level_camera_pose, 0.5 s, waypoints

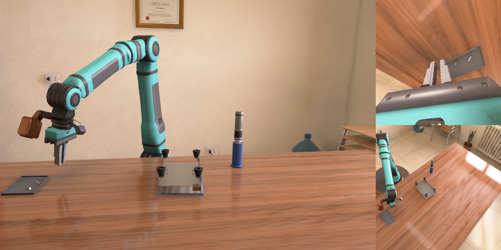R -435 345 1018, -15 99 5, -24 1 -97, 11. Base. Camera 418, 0 21 98, 100 -2 0
R391586504485599505476501403011 B500500500

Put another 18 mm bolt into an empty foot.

R372595497509600495449500414011
